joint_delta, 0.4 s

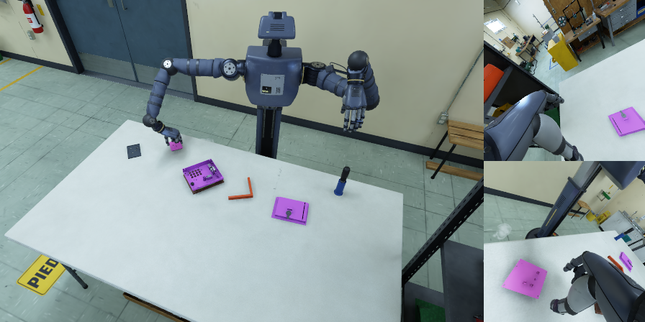R joints 36 94 -79 81 -47 75 39, 243 -551 848, 0 0 -100, -32 95 0, 40, tips 15 10 126, 15 87 128, 7 43 69, -10 40 61, -20 39 55. L joints 91 42 -38 92 63 -115 32, 554 287 1318, 0 0 -100, -100 0 0, 96, tips 15 12 123, 21 -106 124, 4 -106 125, -13 -107 122, -28 -104 102. Torso joints 742. Base. Camera 1526 -25 2042, -70 -7 -71, -10 100 0

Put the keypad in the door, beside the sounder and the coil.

R469492473482479497396517t500487498i500509497m500500505r500500503l500500502 B500500500
